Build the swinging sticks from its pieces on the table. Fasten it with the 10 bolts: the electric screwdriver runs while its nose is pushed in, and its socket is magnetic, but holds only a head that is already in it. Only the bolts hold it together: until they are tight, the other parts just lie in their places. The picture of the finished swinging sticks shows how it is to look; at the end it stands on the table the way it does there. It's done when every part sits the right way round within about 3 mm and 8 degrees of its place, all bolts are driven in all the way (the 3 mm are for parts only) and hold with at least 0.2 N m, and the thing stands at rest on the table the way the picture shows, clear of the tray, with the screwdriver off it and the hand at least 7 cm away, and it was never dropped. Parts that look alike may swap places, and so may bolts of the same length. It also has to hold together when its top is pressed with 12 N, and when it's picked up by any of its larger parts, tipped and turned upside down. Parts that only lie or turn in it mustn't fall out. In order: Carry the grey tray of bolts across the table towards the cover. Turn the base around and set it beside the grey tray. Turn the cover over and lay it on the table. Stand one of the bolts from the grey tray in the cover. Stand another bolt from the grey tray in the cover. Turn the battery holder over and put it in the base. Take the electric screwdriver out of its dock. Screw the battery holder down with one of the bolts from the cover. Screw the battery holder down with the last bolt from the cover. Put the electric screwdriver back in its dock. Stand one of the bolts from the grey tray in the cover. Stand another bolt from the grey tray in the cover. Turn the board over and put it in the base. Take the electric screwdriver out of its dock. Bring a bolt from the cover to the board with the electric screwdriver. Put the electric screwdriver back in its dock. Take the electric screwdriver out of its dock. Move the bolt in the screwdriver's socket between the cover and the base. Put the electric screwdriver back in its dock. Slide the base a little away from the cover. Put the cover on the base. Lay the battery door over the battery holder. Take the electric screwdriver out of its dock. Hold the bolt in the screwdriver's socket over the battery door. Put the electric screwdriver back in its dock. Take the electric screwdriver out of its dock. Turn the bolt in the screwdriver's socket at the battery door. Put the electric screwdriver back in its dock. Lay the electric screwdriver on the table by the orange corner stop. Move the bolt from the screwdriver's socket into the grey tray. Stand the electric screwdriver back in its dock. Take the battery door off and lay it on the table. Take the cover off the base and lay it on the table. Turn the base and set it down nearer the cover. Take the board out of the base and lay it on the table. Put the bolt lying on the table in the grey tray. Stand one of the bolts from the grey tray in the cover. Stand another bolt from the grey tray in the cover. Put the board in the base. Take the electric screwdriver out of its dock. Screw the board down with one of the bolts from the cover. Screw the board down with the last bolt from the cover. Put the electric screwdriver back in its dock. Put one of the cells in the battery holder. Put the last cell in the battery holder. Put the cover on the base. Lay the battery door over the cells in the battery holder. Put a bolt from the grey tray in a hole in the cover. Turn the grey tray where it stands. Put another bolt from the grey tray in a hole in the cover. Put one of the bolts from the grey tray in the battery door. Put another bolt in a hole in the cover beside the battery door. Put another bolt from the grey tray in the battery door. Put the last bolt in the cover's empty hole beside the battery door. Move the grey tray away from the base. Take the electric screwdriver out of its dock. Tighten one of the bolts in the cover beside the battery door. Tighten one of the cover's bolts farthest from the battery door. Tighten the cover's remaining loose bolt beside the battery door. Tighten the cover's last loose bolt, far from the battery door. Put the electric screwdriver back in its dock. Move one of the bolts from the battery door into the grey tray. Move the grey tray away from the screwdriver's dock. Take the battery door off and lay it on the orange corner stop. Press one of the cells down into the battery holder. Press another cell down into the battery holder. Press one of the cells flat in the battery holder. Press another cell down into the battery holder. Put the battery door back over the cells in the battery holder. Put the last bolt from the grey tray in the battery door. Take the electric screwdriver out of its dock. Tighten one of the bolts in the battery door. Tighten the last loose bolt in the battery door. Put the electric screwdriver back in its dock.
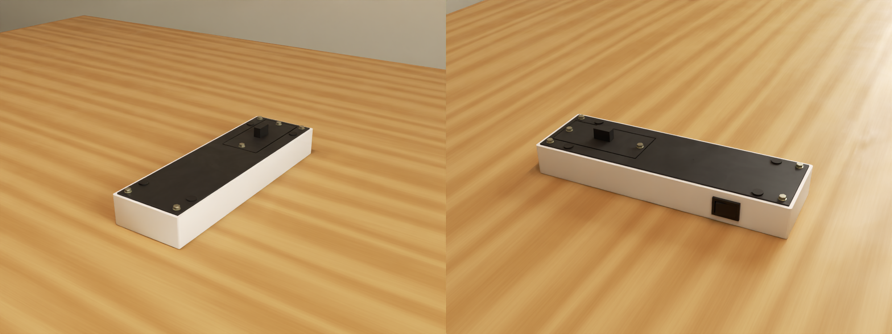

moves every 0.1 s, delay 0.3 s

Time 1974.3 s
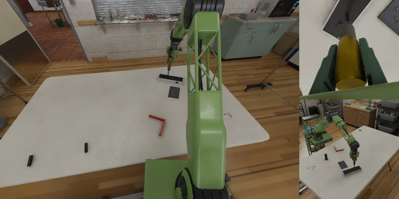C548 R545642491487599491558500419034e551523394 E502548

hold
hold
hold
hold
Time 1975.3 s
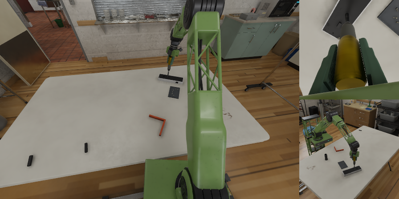C548 R545641491487599491558500419034e551523394 E502548

hold
hold
hold
hold
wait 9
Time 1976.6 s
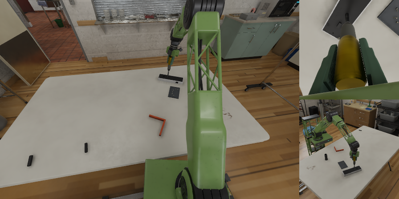C548 R545641491487599491558500419034e551523394 E502548

hold
hold
hold
hold
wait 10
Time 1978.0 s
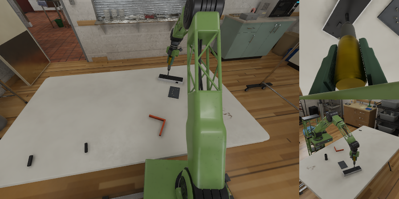C548 R545641491487599491558500419034e551523394 E502548

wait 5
R499499501
hold
R499500501
hold
R500499500
hold
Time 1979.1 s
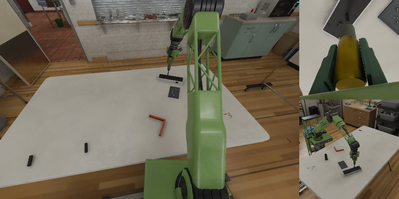C548 R544642491487599491558500419034e550523394 E502548

hold
hold
hold
hold
